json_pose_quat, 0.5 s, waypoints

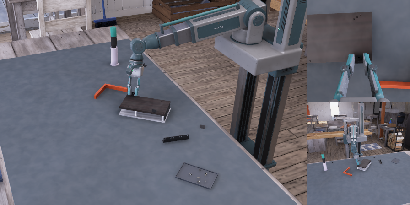R 649 -65 71, 21 23 -95, 75 -66 1, 20. Base. Camera 1324 1510 1097, -38 -75 -54, -90 44 2
{"arm": {"position": [0.649, -0.065, 0.071], "rotation": [0.060, -0.899, -0.409, -0.145], "gripper": 0.020}, "base": [0.000, 0.000, 0.000]}

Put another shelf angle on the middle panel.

{"arm": {"position": [0.650, -0.065, 0.071], "rotation": [0.059, -0.899, -0.409, -0.142], "gripper": 0.036}}
